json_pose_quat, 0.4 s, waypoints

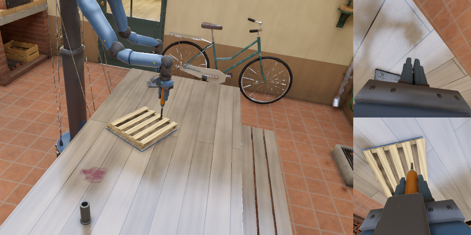R 610 -314 242, 0 0 -100, 88 -48 0, 30. L 393 469 62, 8 -12 -99, 82 57 0, 7. Base. Camera 870 -1789 1065, -9 84 -54, 98 18 12
{"right": {"position": [0.610, -0.314, 0.242], "rotation": [0.000, 0.859, 0.512, 0.000], "gripper": 0.030}, "left": {"position": [0.393, 0.469, 0.062], "rotation": [0.064, 0.464, 0.883, -0.033], "gripper": 0.007}, "base": [0.000, 0.000, 0.000]}

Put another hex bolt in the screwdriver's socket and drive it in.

{"right": {"position": [0.610, -0.317, 0.242], "rotation": [-0.001, 0.859, 0.512, 0.001], "gripper": 0.001}, "left": {"position": [0.393, 0.467, 0.063], "rotation": [0.063, 0.464, 0.883, -0.032], "gripper": 0.009}, "base": [-0.001, -0.032, -0.160]}
